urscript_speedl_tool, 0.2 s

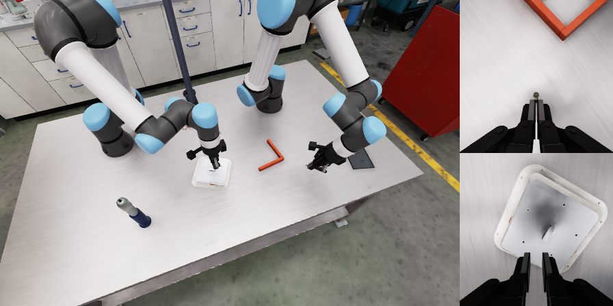R -90 733 470, 2 100 -1, -31 2 95, 14. L 320 753 464, -38 92 11, 27 0 96, 2. Camera 829, -3 81 58, 100 4 0

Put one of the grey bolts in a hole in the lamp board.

speedl(in_tool([-0.012, -0.013, -0.012, -0.01, 0.00, -0.69]), a=5) # right
rq_move(212) # right
speedl(in_tool([0.158, -0.106, 0.073, 0.01, 0.70, 0.01]), a=5) # left
rq_move(255) # left
